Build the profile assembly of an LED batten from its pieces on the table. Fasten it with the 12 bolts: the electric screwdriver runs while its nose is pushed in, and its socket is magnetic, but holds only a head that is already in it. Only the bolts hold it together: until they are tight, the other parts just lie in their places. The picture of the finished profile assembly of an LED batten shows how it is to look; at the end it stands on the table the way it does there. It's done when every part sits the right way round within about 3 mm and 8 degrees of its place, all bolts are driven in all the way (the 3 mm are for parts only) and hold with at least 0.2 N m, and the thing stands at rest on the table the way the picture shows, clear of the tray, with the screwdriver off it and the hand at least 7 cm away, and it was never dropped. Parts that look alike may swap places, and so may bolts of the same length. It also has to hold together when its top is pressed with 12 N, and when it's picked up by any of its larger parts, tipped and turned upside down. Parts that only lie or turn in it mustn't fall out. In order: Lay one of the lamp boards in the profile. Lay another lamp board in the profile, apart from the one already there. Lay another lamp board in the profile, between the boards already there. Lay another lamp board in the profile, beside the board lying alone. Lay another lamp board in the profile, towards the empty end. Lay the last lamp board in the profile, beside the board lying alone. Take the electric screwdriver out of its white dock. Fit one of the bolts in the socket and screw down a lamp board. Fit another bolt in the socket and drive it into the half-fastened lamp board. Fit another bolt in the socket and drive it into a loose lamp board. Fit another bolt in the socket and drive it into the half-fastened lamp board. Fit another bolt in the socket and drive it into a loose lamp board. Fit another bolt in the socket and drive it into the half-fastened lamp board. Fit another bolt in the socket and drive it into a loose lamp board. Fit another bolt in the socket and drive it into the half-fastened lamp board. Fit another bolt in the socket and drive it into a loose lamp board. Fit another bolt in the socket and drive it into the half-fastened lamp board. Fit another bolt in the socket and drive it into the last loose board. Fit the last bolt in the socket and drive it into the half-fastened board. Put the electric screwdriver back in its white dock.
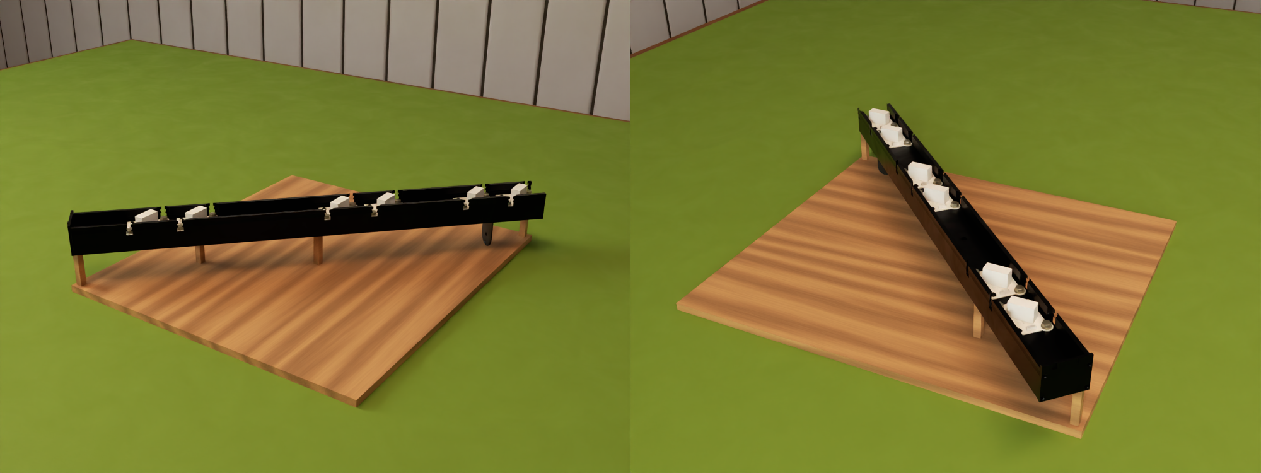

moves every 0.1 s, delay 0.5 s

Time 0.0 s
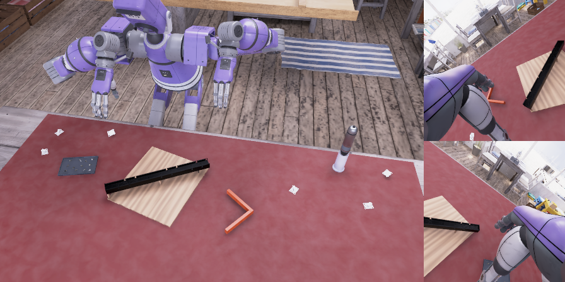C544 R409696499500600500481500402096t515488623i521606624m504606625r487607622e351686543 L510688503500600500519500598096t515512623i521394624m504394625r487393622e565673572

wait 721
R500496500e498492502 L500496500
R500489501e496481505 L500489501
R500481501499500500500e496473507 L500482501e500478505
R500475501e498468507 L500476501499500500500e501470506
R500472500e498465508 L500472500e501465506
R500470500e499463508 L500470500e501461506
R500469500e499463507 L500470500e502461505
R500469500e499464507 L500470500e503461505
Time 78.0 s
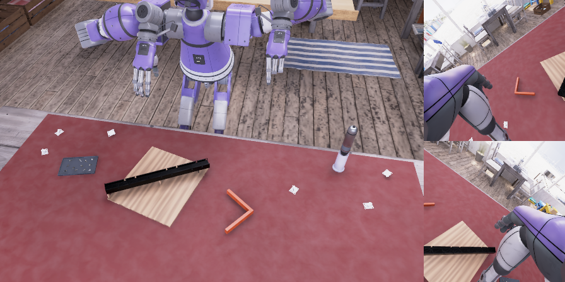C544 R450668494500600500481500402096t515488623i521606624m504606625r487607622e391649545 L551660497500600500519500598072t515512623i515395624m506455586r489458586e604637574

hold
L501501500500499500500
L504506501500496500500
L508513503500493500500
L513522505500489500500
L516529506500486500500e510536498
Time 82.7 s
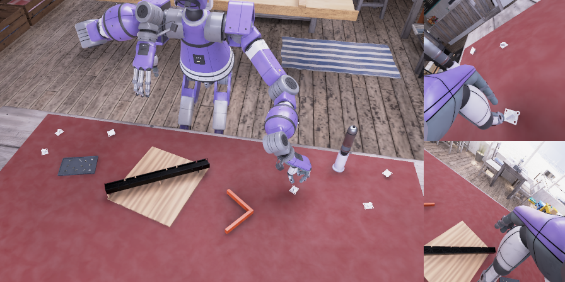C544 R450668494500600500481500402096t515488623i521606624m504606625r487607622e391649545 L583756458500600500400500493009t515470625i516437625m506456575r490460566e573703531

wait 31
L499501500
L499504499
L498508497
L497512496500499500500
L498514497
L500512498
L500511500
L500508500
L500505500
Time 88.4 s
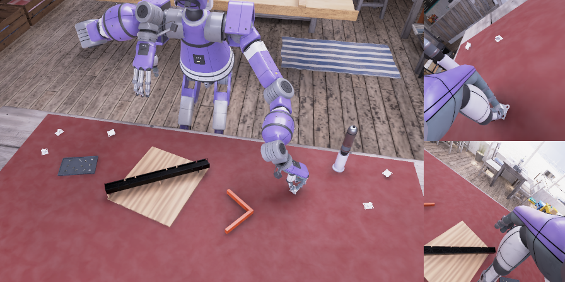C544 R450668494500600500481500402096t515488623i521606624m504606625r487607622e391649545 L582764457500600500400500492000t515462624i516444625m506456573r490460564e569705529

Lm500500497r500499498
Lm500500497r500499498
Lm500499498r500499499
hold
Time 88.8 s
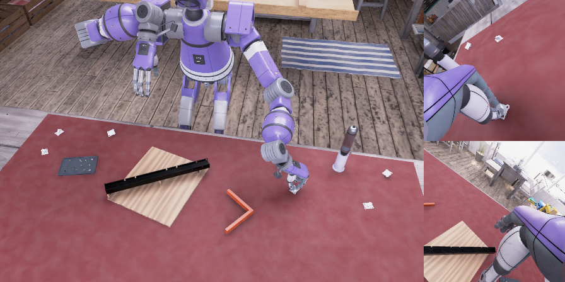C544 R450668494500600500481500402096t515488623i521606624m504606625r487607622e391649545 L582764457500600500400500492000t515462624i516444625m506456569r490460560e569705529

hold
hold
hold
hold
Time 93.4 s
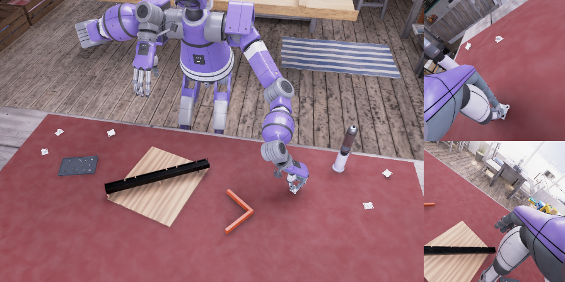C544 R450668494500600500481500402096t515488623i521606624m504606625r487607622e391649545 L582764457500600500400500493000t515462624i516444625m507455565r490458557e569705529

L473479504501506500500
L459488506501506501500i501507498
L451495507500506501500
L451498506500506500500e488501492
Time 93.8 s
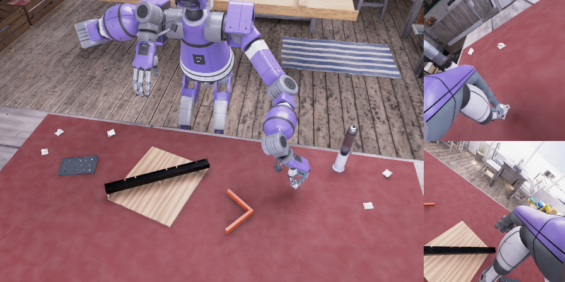C544 R450668494500600500481500402096t515488623i521606624m504606625r487607622e391649545 L582754457500600500400500495000t515462624i516444625m507455565r490458557e573702530

L450500506501506500500e490490487
L451501506501505500500e490484485
L451501506500505500500e486484484
L451500506500506501500e482485484
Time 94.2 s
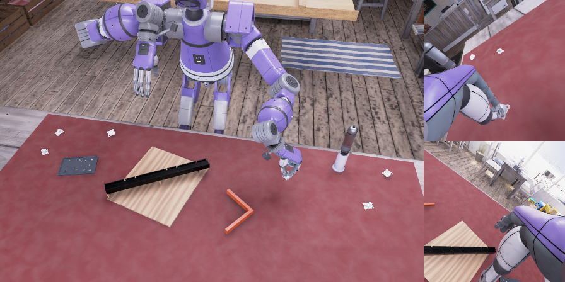C544 R450668494500600500481500402096t515488623i521606624m504606625r487607622e391649545 L570745459500600500400500504000t515462624i516444625m507455565r490458557e573702530

L453501506501506501500e479488485
L454502506501505501500e476492486
L452501505500505500500e472494487
L450500505500506500500e468494487
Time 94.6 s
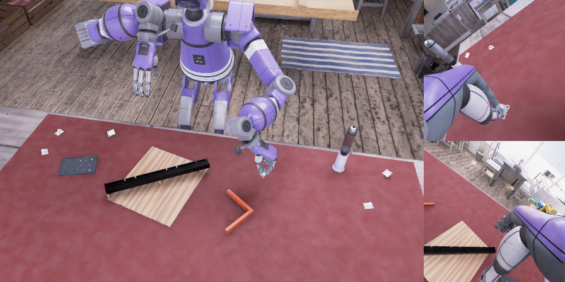C544 R450668494500600500481500402096t515488623i521606624m504606625r487607622e391649545 L548745462500600500401500513000t515462624i516444626m507455565r490458557e568699525

L450501505500506501500i501508497
L450502506500506501500e464495491
L449501507501506500500e462486490
L449498507500506500500i501507498e460481490
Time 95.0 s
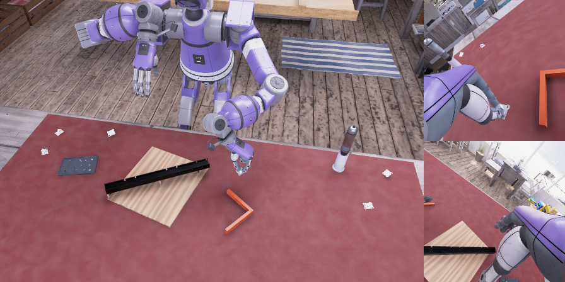C544 R450668494500600500481500402096t515488623i521606624m504606625r487607622e391649545 L527745465500600500402500521000t515462624i516444626m507455565r490458557e559694518

L450499507500506501500e459480493
L451499507500506501500e457482497
L453499507500505500500
L455500506500505500500
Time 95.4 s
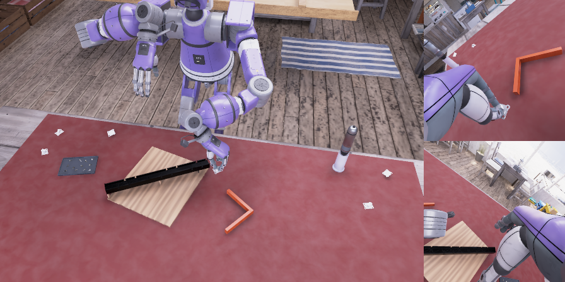C544 R450668494499600500481500402096t515488623i521606624m504606625r487607622e391649545 L504746467500600500405500530000t515462624i516444625m507455565r490458557e544692514

L465500504500504501500
L478500503500503501500
L488500502
hold
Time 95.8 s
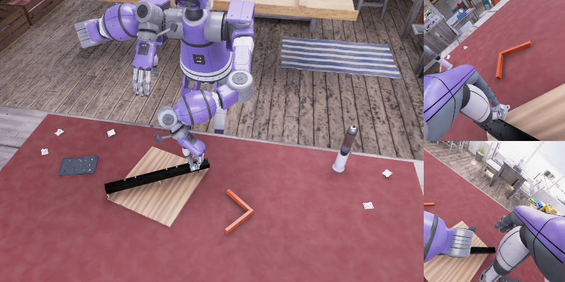C544 R450668494500600500481500402096t515488623i521606624m504606625r487607622e391649545 L482745470500600500408500538000t515462624i516444626m507455565r490458557e526684511

hold
hold
hold
hold
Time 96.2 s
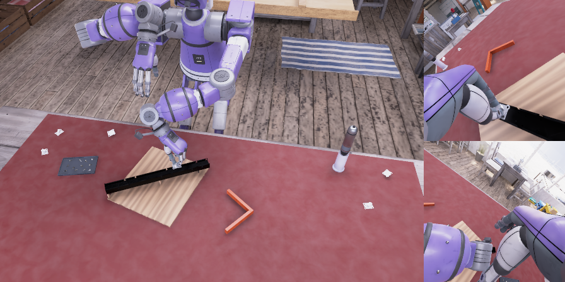C544 R450668494500600500481500402096t515488623i521606624m504606625r487607622e391649545 L467745472500600500410499544000t515462624i516444626m507455565r490458557e511684514

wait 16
L500500500500500499500
L499501500497500499500
L498502500494499498500
L498504500490498497500e493500502
L497505500487498495500
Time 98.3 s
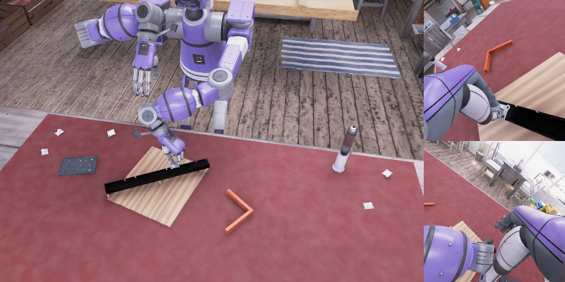C544 R450668494500600500481500402096t515488623i521606624m504606625r487607622e391649545 L466745472499600500410499544000t515462624i516444626m507455565r490458557e511684514

L497503500489499496500
L498503500492499497500
L499504500495499498500e497509503
L500505500
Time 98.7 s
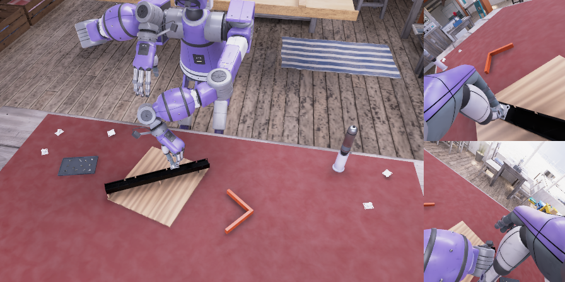C544 R450668494500600500481500402096t515488623i521606624m504606625r487607622e391649545 L465746472502600494410504543000t515462624i516444626m507455565r490458557e510685514

L500505499
L500504499
L500503501502500500500
L500502501504500501500
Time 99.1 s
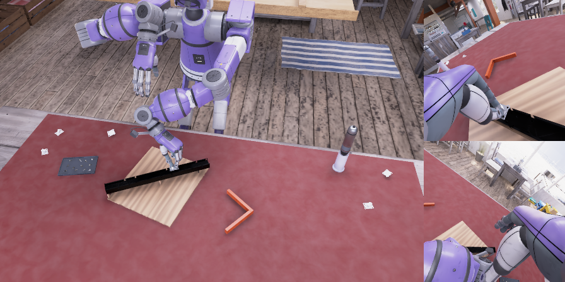C544 R450668494500600500481500402096t515488623i521606624m504606625r487607622e391649545 L465748471507597479410516540000t515462624i516444626m507455565r490458557e506686516

L500501500506500502500
L501501499507500503500t501494498
L501501498508500503500i501508497
L501501497509500503500t500494498
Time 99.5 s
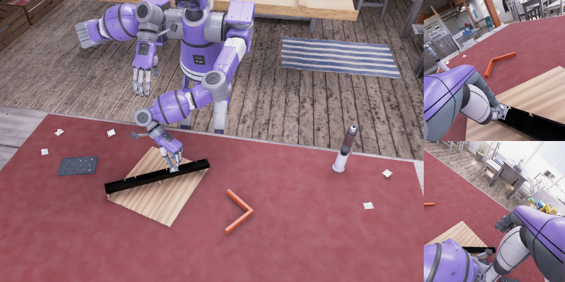C544 R450668494500600500481500402096t515488623i521606624m504606625r487607622e391649545 L465750471508597478410516539000t515462624i516444626m507455565r490458557e505688517

L500502498506501502500
L500502499
hold
L500501500
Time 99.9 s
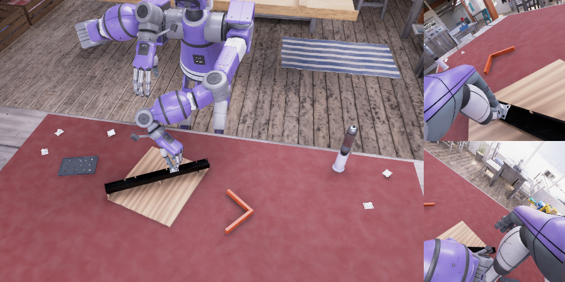C544 R450668494500600500481500402096t515488623i521606624m504606625r487607622e391649545 L465750472505599488409509541000t516462624i516444626m507455565r490458557e506688516

hold
hold
hold
hold
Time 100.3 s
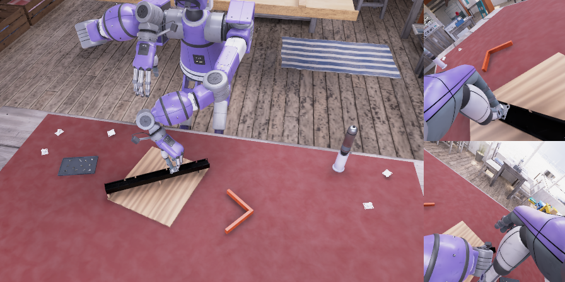C544 R450668494500600500481500402096t515488623i521606624m504606625r487607622e391649545 L465751471502600495409504542000t516462624i516444625m507455565r490458557e506688516

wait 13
L501500501
L501500501500501500500
Lt499494498
hold
hold
hold
hold
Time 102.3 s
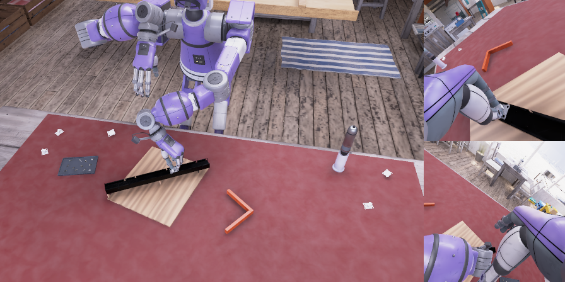C544 R450668494500600500481500402096t515488623i521606624m504606625r487607622e391649545 L465751471502600494409504542000t516462624i516444625m507455565r490458557e507688516

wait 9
Lt498494498
hold
hold
Lt499497499i501504498
Lt500499500i500501500
Lt500501500i500499500
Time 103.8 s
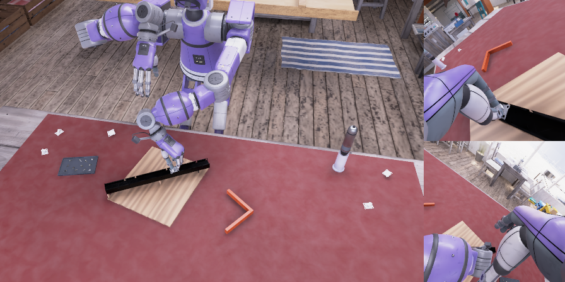C544 R450668494500600500481500402096t515488623i521606624m504606625r487607622e391649545 L465751471502600494410504542000t516463624i516444625m507455565r490458557e507688516

Lt500502500i500499500
L500500500t500503500i500499500
Lt500504500i500498500
Lt500504500
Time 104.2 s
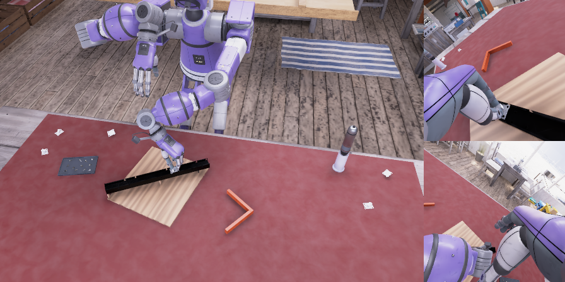C544 R450668494500600500481500402096t515488623i521606624m504606625r487607622e391649545 L465751471502600494410504542000t516463624i516444625m507455565r490458557e507688516

Lt499505501
hold
L500499500
L500497501501500500500t498508501i499495500m500501503r500501502
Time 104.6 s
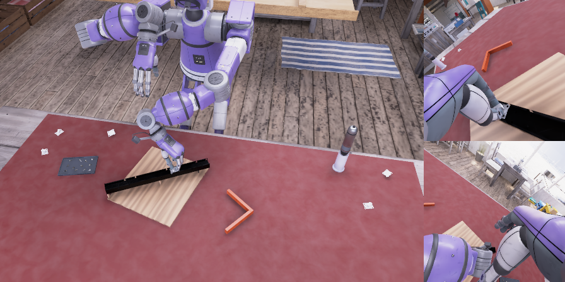C544 R450668494500600500481500402096t515488623i521606624m504606625r487607622e391649545 L465751471502600495410504542000t516463624i516442626m507455565r490458557e507688516

L500492502t498509501m500501505r500501505
L501487504502500501500i499497500m500500506r500501505
L504485507504500502500t499500500m500500506r500501505
L506488507504500502500t500498500r500501504e512492495
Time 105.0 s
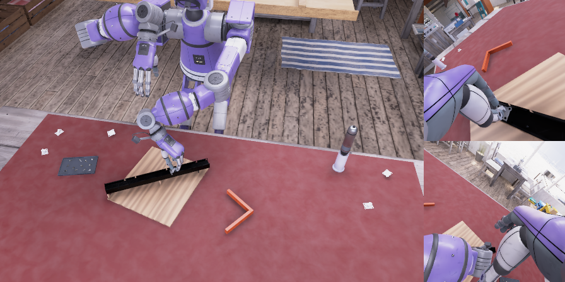C544 R450668494500600500481500402096t515488623i521606624m504606625r487607622e391649545 L465751471502600494410504542002t517465624i516441625m507455565r490458557e507688516

L503494504t500497500
L500500502501500500500m500500501
Lr500500501
hold
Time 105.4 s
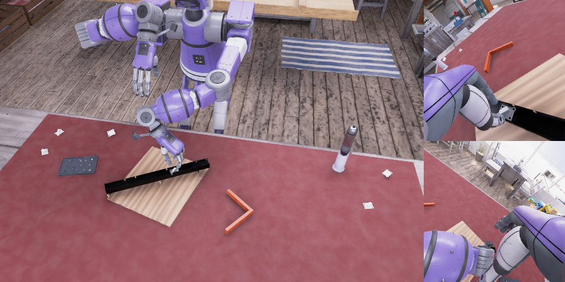C544 R450668494500600500481500402096t515488623i521606624m504606625r487607622e391649545 L465746473501600497410502543012t515473625i515436625m507456570r490459562e509686515

Lm500500501
hold
hold
hold
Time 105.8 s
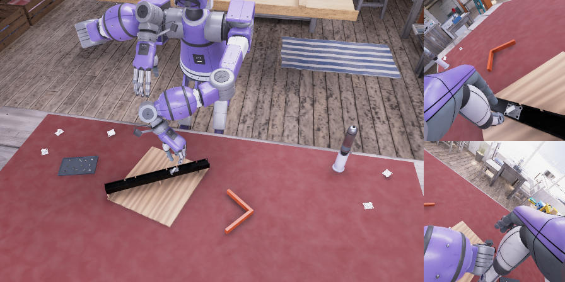C544 R450668494500600500481500402096t515488623i521606624m504606625r487607622e391649545 L466744475500600500410500543009t515470625i515436626m507456573r490460566e512684514

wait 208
Ri499500500m500490500r500497501
Ri497500500m500466493r500476499
Ri495500500m501445471r501442481
Ri495500500m502452457r502441455
Rm501475462r503464450
hold
Rm501498493
Rm501499495r500500494
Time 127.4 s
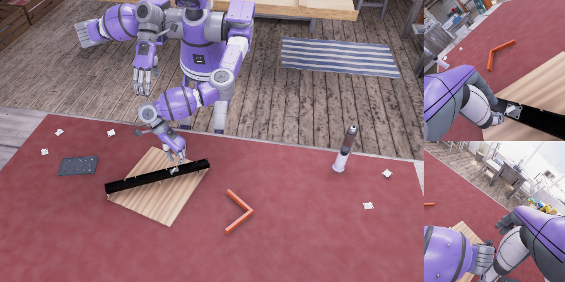C544 R450668494500600500481500402095t515488623i520606624m504592624r487599623e391649545 L467744474500600500410500543009t515470625i515436626m507456574r490460566e512684514

hold
hold
hold
hold
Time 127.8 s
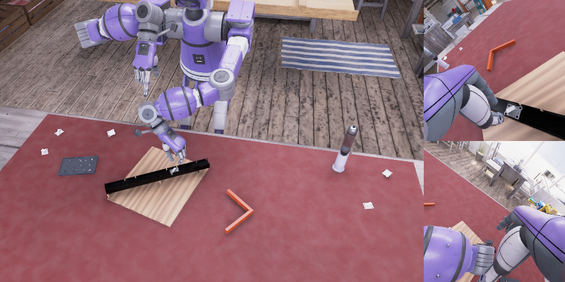C544 R450668494500600500481500402072t515488623i515605624m506544579r490540572e391649545 L467744474500600500410500543009t515470625i515436626m507456574r490460566e512684514

hold
hold
hold
hold
hold
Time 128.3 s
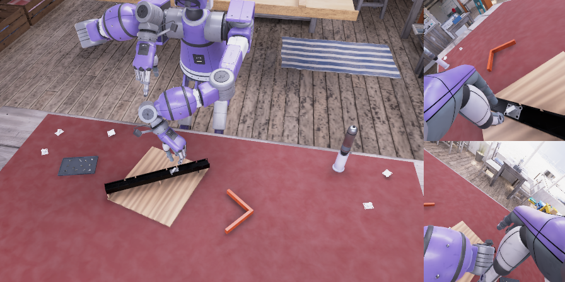C544 R450668494500600500481500402071t515488623i515605624m507543574r490540566e391649545 L467744474500600500410500543009t515470625i515436626m507456574r490460566e512684514

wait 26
R501501500500500499500
R505502500501499496500
R510503501503499492500
R515503501505498488500
R519504502506498484500e499508498
R523504503508498480500
R526502505511498476500e499515498
R528501508514499473500
R527501510517501470500e496522500 L500500500
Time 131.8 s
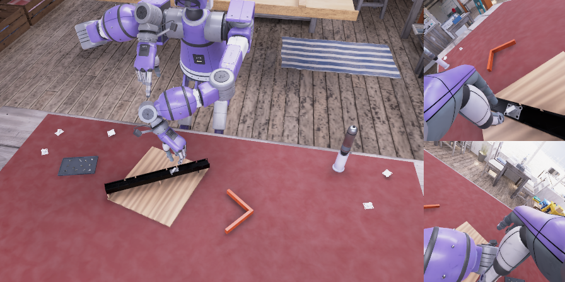C544 R453669494506600502482503402071t515488623i515605624m507543574r490540566e391651545 L466744474500600500410500543009t515470625i515436626m507456574r490460566e512684514

R525498512520502468500
R522491512524504465500
R518484510528505463500e494531505
R511478506531506460500
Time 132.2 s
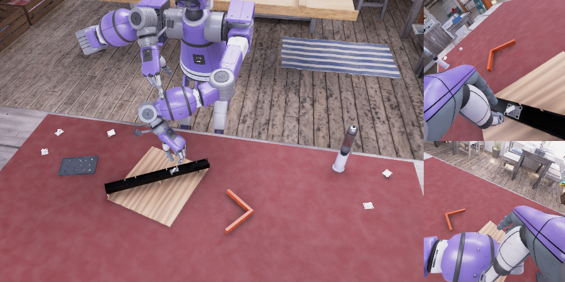C544 R464670496535593515488520403071t515488623i515605624m507543574r490540566e391656544 L467744474500600500410500543009t515470625i515436626m507456574r490460566e512684514

R502471500534508459500e494535510
R491467492538509457500
R477465482541509455500e495537516
R461468471544509453500
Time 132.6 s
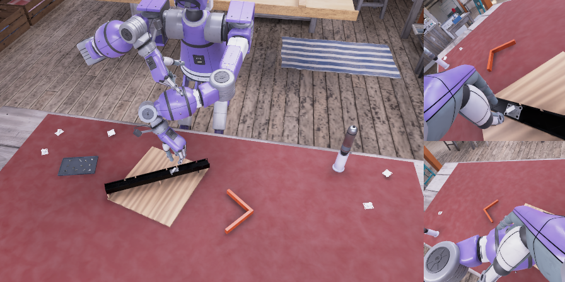C544 R477667502573557537503551414071t515488623i515605624m507543574r490540566e390667544 L466744474500600500410500543009t515470625i515436626m507456574r490460566e512685513

R445476462546509453500e496538521
R429489454548508451500
R416504450549508450500e497536527
R405524450549507449500
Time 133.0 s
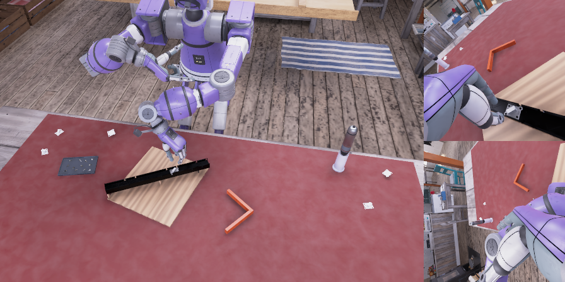C544 R479652502591484538536576446071t515488623i515605624m507543574r490540566e387682548 L466744474500600500410500543009t515470625i515436626m507456574r490460566e512685513

R399545455547506448500e499532532
R397567462546506446500
R397585473545506445500e500527537
R403599488542506444500
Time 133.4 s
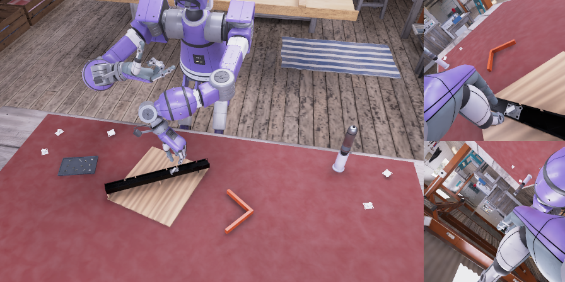C544 R455639484555417489582556487071t515488623i515605624m507543574r490540566e386698557 L467744474500600500410500543009t515470625i515436626m507456574r490460566e512685513

R412609504539506443500
R420612517537508445500
R427591521534511455500
R434559519532513468500
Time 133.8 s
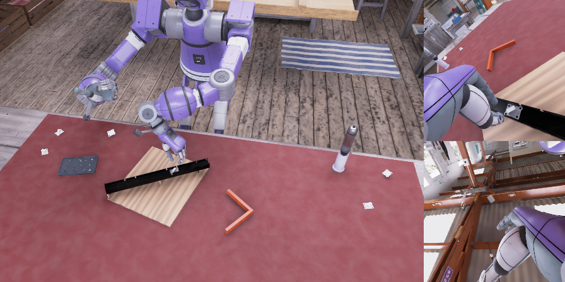C544 R408658462485434426599484495071t515488623i515605624m507543574r490540566e385712571 L466744474500600500410500543009t515470625i515436626m507456574r490460566e512684514

R442533518528513478500e482481504
R446521523526513480500e484480502
R453516528524512481500
R459510531521512482500
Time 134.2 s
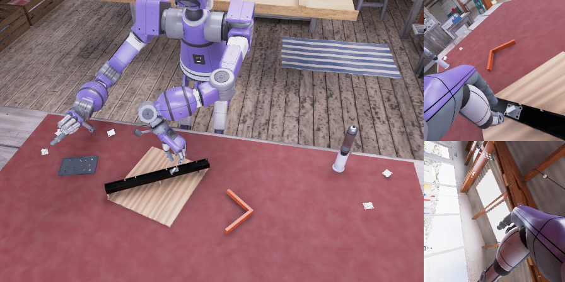C544 R368707461455516412556428459071t515488623i515605624m507543574r490540566e384719587 L467744474500600500410500543009t515470625i515436626m507456574r490460566e512684514

R464507533519513482500
R471503534517513484500
R476501534515512485500
R480499533513511486500
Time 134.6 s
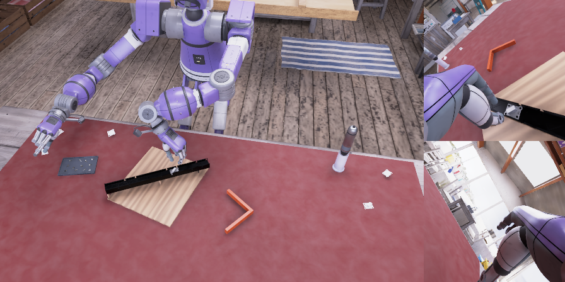C544 R341728472458568440515439422071t515488623i515605624m507543574r490540566e376712591 L467744474500600500410500543009t515470625i515436626m507456574r490460566e512684514

R484496531512510486500
R488495529510509488500
R491495525508508490500
R493495521507507492500
